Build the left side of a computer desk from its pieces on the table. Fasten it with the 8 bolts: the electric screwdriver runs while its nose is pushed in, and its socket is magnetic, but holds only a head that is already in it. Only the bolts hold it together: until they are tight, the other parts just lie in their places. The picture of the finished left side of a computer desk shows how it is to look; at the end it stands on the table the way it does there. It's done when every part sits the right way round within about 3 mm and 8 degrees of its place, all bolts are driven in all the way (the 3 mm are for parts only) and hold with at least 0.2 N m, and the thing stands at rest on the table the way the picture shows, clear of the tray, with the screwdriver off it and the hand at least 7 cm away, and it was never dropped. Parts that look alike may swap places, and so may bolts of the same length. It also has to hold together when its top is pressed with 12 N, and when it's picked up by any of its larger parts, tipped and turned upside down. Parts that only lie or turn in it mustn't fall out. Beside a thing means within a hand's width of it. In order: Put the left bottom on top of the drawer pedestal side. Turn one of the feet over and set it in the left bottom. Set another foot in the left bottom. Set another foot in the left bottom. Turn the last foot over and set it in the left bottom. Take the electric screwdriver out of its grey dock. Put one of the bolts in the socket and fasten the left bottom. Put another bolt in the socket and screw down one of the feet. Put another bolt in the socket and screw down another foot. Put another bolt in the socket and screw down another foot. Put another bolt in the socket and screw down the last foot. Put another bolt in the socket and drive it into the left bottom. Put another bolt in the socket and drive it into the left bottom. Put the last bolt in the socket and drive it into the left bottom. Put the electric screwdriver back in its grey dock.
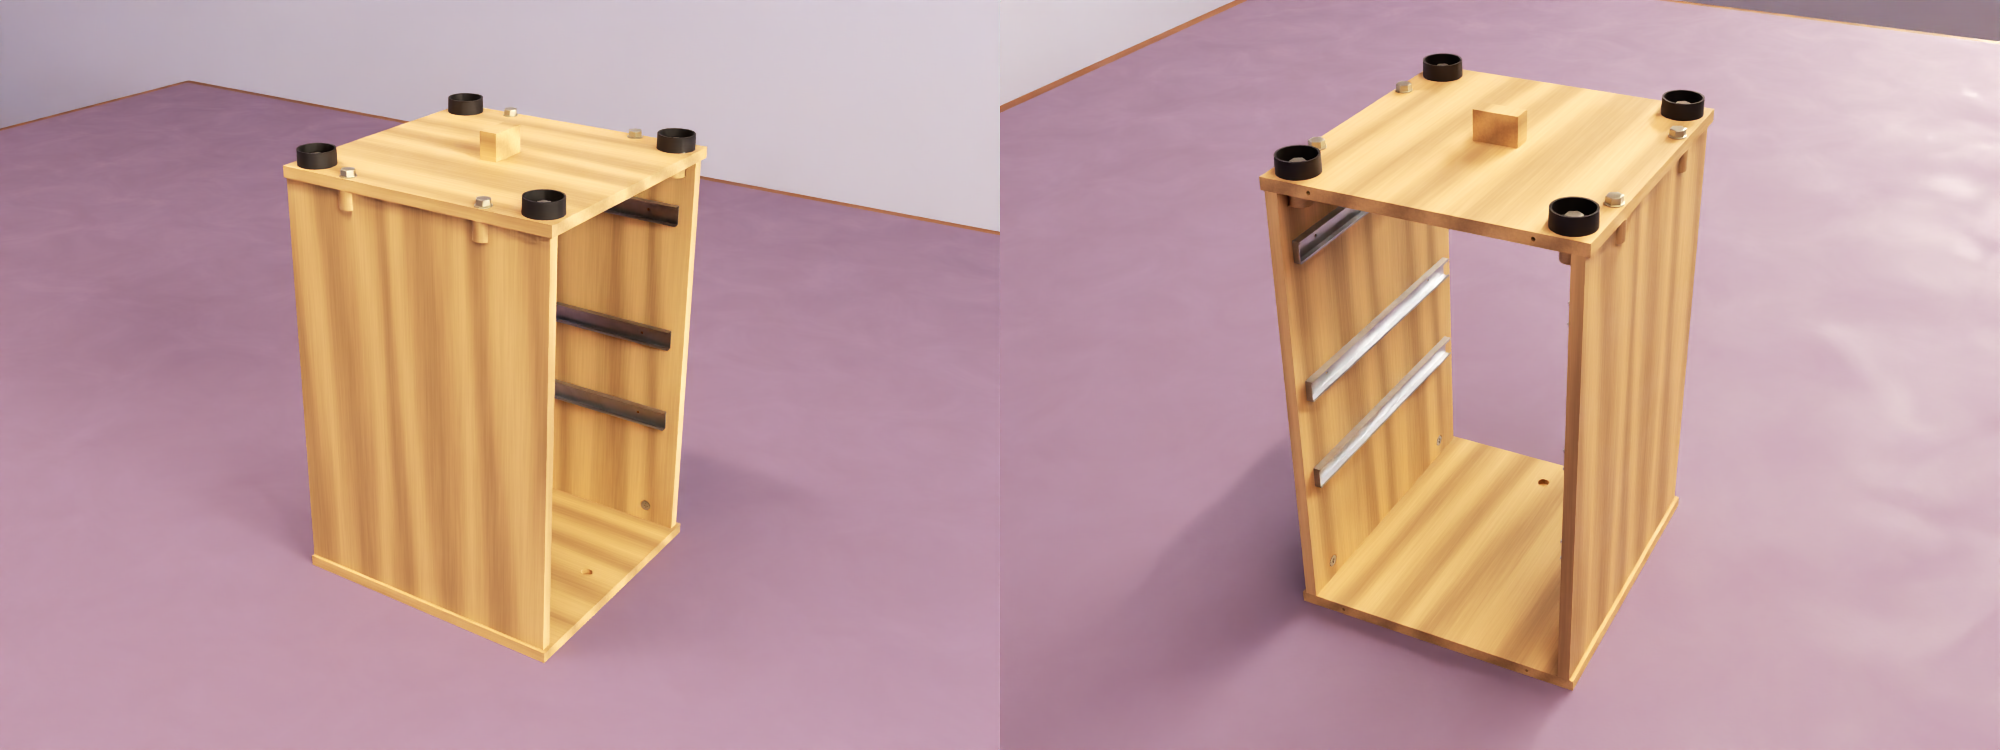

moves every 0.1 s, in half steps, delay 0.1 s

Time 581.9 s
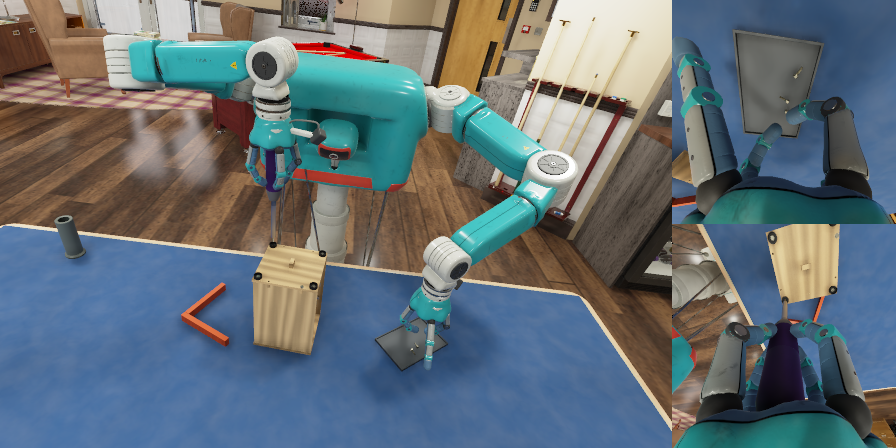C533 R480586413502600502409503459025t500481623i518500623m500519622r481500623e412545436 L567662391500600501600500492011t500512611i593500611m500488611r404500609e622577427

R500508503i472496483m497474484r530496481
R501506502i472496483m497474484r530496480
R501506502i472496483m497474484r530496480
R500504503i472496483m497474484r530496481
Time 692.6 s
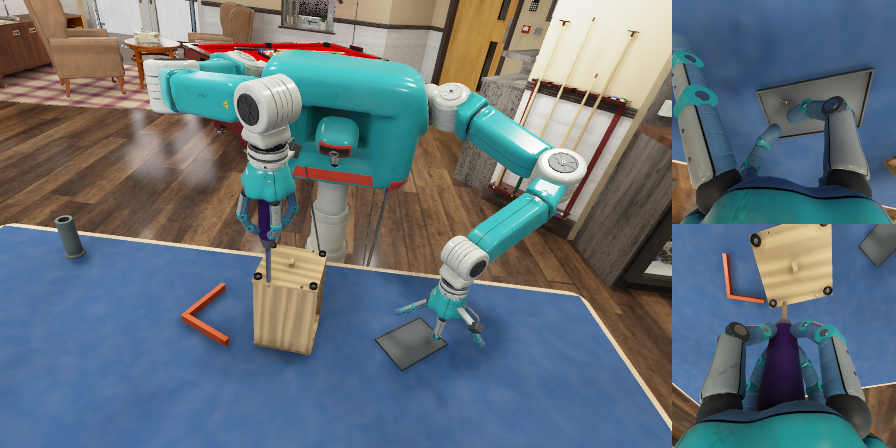C533 R481592383502600507540506409025t500481623i518500623m500519622r481500623e430551429 L577663394500600500460500408013t500513611i596500609m500487611r405500610e629578433

R462502505498502472500
R455506502500500466500
R451510500503500463500e424532524
R452512497505500465500
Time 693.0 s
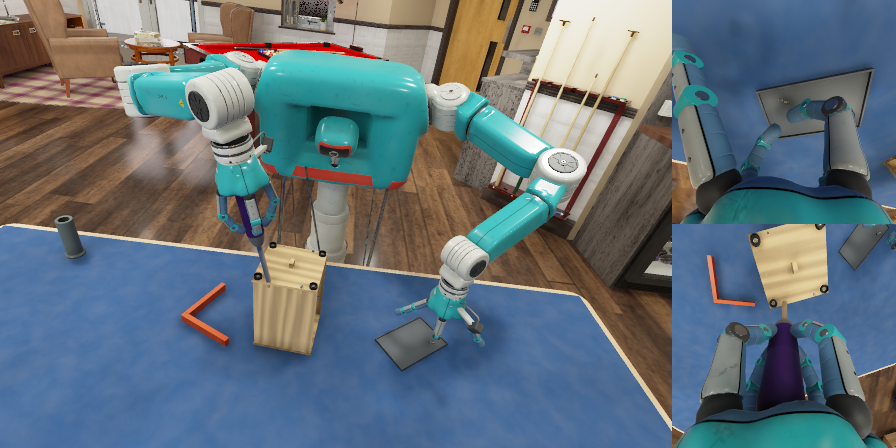C533 R473593383525597506540496408025t500481623i518500623m500519622r481500623e414556433 L577662394500600500460500408013t500513611i596500609m500487611r405500610e629577433

R458514496504500468500r530500481
R470510496504500475500
R482504498503500483500
R491494501501500492500
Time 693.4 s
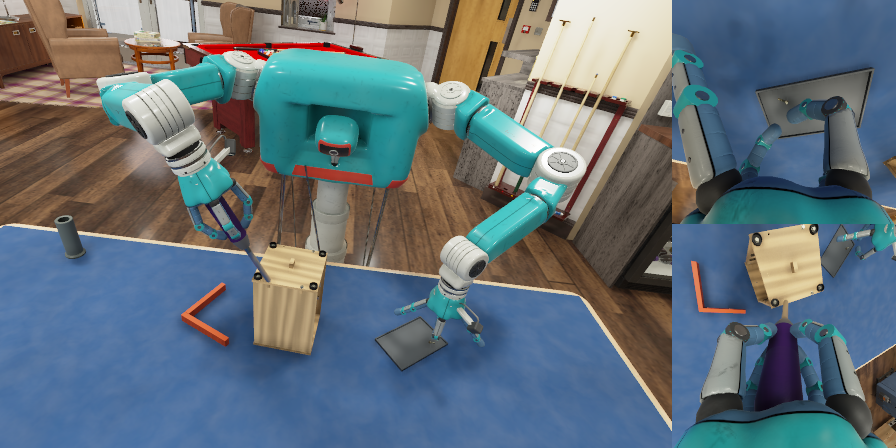C533 R467595382542591509538491408025t500481623i518500623m500519622r481500623e407561436 L577663394500600500460500408013t500513611i596500609m500487611r405500610e629577433

R497484502
R497474502500498500500
R501466504496492498500
R517460510485478493500
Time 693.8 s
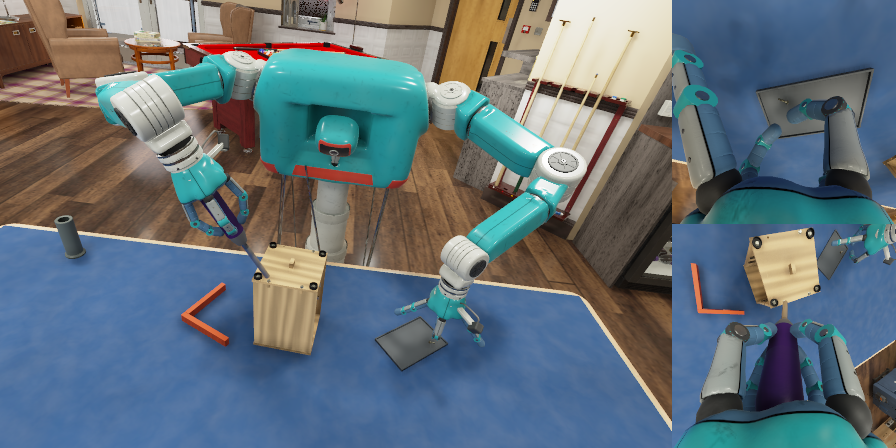C533 R466591382544589509540490409025t500481623i518500623m500519622r481500623e406560437 L577662393500600500460500408013t500513611i596500609m500487611r405500610e629577433

R537462518475462488500
R560472526462446485500
R575490530455434481500
R579508532450430481500e505532497
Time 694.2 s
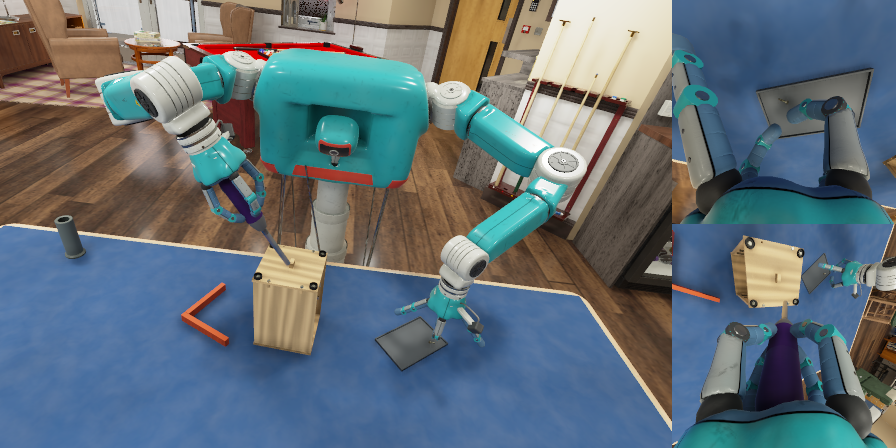C533 R478586386551586505568463437025t500481623i518500623m500519622r481500623e407563436 L577662393500600500460500408013t500513611i596500609m500487611r405500610e629577433

R579524532446430482500
R583534534441428483500
R583534534437428483500
R580542534436432486500
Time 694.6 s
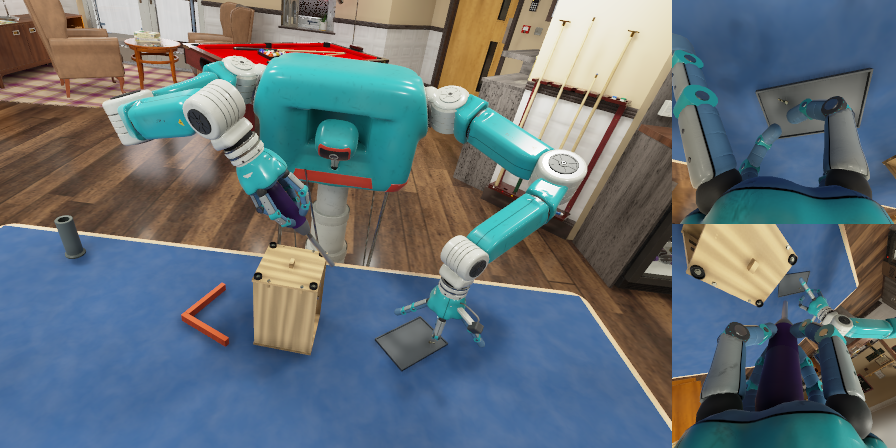C533 R496593393560580498580440500025t500481623i518500623m500519622r481500623e409573436 L577662393500600500460500408013t500513611i596500609m500487611r405500610e630578433

R580542534438434488500
R578540533439438490500e526544502
R568534530441446490500
R548522523455462492500
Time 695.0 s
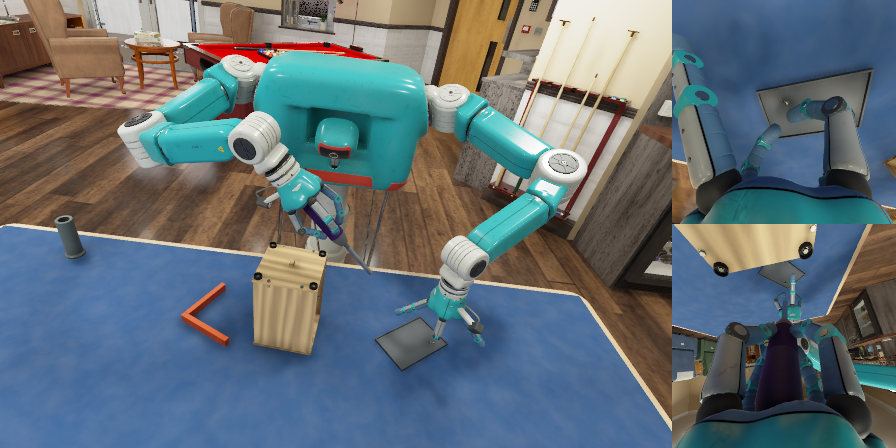C533 R513602399569572493561448560025t500481623i518500623m500519622r481500623e415583436 L577662393500600500460500408013t500513611i596500609m500487611r405500610e630577433

R528516515473476497500
R513504505487490499500
hold
R500494503
